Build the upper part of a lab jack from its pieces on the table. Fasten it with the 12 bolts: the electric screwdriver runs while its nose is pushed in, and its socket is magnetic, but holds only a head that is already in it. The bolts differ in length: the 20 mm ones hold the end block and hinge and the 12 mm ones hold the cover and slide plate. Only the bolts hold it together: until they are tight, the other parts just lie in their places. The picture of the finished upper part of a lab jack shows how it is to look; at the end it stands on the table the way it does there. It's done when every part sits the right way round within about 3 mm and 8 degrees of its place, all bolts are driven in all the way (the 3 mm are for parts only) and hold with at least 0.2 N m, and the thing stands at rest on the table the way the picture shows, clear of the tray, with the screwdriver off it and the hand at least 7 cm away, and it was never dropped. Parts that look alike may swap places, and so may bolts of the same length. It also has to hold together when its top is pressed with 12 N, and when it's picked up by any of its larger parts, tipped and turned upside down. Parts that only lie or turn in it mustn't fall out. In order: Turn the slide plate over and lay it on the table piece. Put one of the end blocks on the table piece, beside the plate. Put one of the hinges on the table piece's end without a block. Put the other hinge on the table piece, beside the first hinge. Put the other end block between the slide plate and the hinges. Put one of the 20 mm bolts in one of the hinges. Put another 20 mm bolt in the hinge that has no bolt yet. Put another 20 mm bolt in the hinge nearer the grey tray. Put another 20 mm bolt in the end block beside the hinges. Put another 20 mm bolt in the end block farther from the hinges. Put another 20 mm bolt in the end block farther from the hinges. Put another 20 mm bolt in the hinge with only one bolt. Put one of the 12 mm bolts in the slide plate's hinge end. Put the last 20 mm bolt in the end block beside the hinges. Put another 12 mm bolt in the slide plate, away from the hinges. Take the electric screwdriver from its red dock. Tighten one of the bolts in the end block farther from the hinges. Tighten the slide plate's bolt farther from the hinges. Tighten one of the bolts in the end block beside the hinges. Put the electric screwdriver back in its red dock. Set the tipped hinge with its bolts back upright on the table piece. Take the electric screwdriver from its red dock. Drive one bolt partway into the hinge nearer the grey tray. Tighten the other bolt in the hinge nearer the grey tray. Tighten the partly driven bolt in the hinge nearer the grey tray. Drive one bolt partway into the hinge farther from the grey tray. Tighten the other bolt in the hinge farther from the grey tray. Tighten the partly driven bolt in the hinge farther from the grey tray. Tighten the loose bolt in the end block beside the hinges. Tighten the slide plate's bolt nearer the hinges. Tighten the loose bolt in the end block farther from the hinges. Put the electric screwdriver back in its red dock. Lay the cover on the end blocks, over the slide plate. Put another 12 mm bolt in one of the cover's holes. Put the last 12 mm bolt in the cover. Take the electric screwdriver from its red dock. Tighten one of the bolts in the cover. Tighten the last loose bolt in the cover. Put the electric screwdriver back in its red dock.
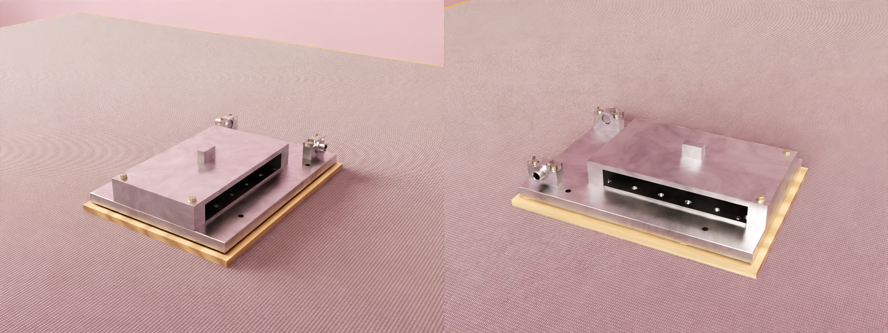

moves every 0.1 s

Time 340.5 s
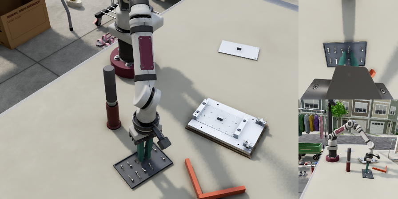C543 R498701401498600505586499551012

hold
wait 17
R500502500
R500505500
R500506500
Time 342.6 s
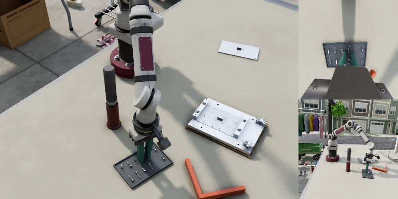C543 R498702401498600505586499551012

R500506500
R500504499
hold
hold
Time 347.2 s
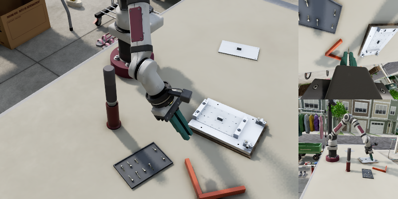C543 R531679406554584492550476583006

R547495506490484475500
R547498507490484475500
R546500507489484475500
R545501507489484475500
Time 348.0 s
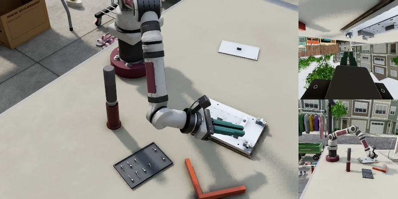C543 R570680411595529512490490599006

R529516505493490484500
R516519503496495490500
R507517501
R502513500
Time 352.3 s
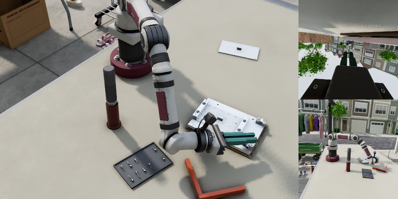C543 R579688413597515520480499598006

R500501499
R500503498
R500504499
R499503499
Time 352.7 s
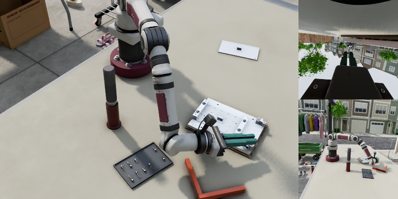C543 R579689412597515520480499598006

R499502500
R500502500
R501502501
R500502501
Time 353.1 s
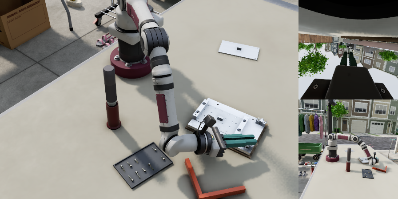C543 R579690412597515520480499598006

R500503500
R500503500
R500503500
R499503500
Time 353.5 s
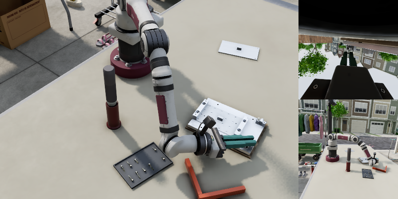C543 R579691412597515520480499598006

R499503500
hold
hold
hold
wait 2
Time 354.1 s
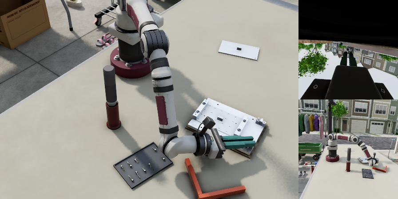C543 R578692412597515520480499598006

hold
hold
hold
hold
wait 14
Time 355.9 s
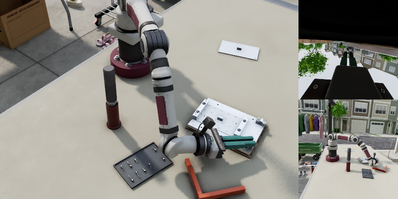C543 R578692412597515520480499598006

R501499499
hold
hold
hold
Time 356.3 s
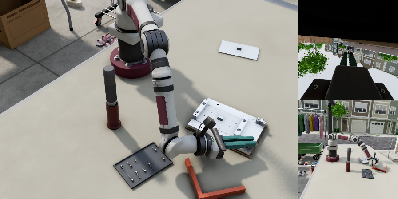C543 R579691412597515520480499598006

hold
hold
hold
hold
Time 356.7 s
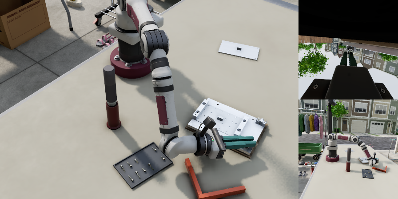C543 R579691412597515520480499598006

hold
hold
hold
hold
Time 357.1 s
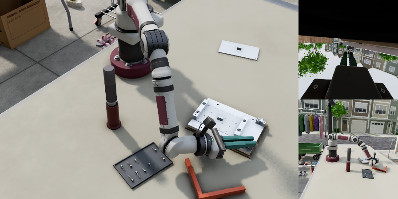C543 R579691412597515520480499598006

hold
hold
hold
hold
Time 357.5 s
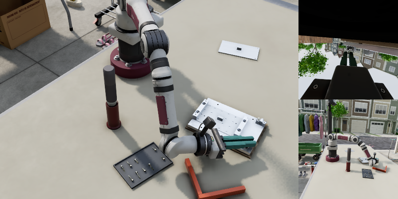C543 R579691412597515520480499598006

hold
hold
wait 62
R500500500500500500514
R500500500500500500506
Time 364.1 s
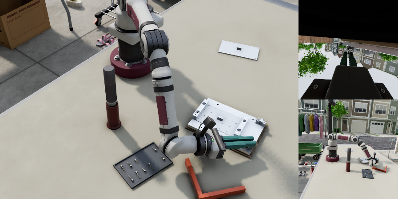C543 R579691412597515520480499598006

hold
hold
R499500500
R493499499
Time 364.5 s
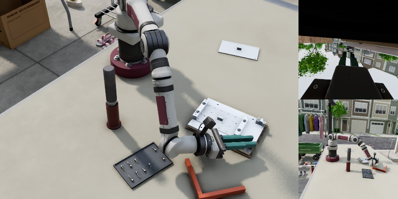C543 R578691412597515520480499598012

R485497497501500501500
R476495495502503505500
R467492493504506509500
R458489492506510516500
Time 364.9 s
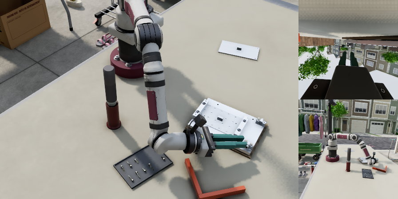C543 R569689410597521516485495599012

R451487491508513521500
R450486491510514524500
R452488492510514525500
R452490492510515525500
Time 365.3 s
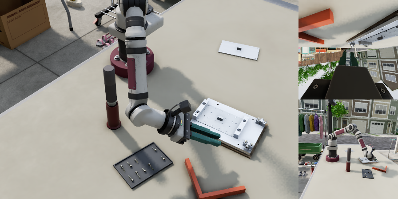C543 R549684406587549502509481598012

R451493491510515525500
R451495491510515526500
R451497490510516526500
R451500489510516526500
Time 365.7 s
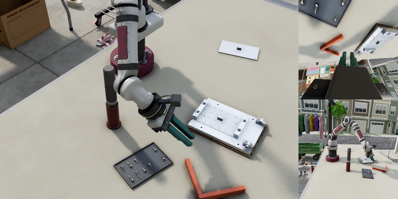C543 R529682402564577494538476589012

R451503489509516526500
R450506490509515526500
R450509491509516526500
R451514491510516526500
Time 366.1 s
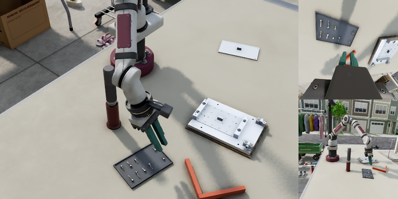C543 R508685398532595495564483575012

R452519491509515525500
R459526493507513522500
R469531495506510518500
R481529497504506511500
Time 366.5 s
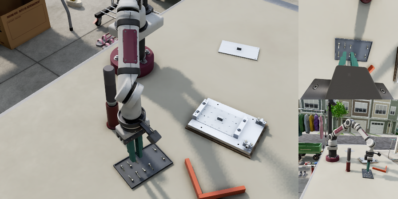C543 R491695396502600504579496561012

R491522498501503506500
R497512499
hold
R500501500
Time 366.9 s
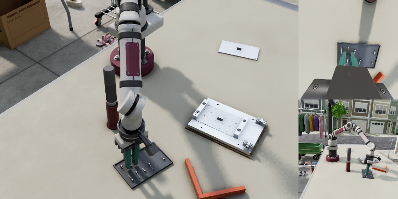C543 R489701395497600505581499558012

hold
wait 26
R500500499
R501501498
R501504498
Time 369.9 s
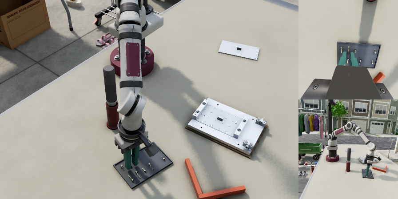C543 R489701395497600505581500558012

R500508499
R500507500
hold
hold
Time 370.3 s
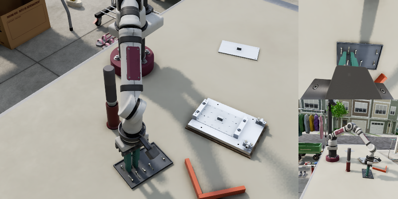C543 R489703395497600505581500558012

R500500500500500500488
hold
hold
hold
hold
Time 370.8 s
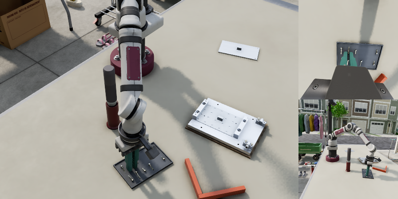C543 R489703395497600505581500558006

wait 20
R500498500
R500492499
R501484499
R502474500500499499500
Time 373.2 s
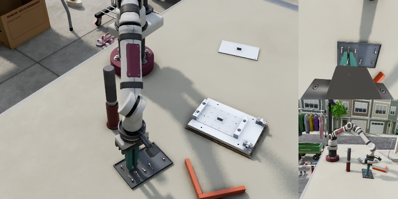C543 R489700394497600504581500558006

R508468503499497496500
R521468508498491488500
R534472513497486482500
R541478515497483478500
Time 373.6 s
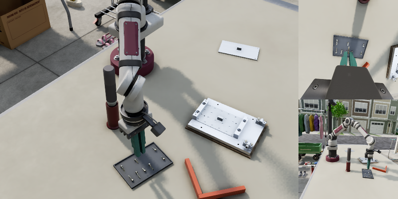C543 R497687397511599501573491568006

R543483516497483476500
R544487516497482476500
R544489517496482476500
R544490517496482475500
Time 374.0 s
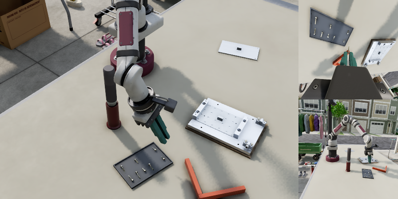C543 R515681404541591503548475584006

R543491517496482475500
R543493517496482475500
R543496517496482475500
R543498515495482475500
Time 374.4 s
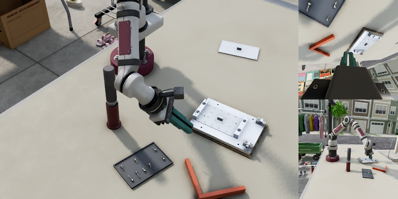C543 R533678412568572512515470594006

R543499515495482476500
R542501515496482476500
R542503516496482476500
R541505517495482475500
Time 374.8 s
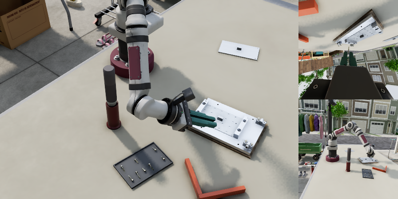C543 R550678418583548529481476595006

R541507517495483475500
R541509517496483476500
R538512515496484478500
R527516511497489484500
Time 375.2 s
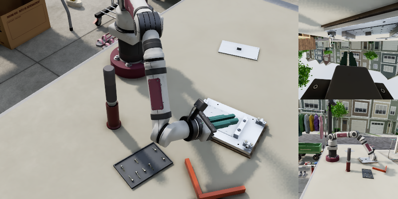C543 R566681425585522548452494587006

R516519507499495491500
R507517503
R503513501500500499500
hold
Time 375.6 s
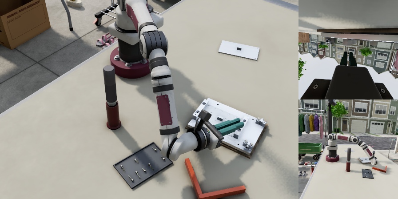C543 R571687427584516552448499585006

hold
hold
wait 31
R500501500
R501502499
